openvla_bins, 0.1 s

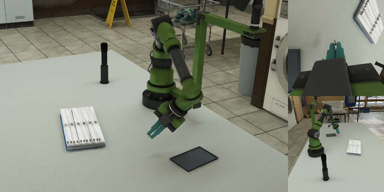R 31 132 1457, -59 64 49, -68 -72 12, 6. Camera 1538, 3 -92 -40

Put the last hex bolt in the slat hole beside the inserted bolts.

118 127 128 147 110 125 1
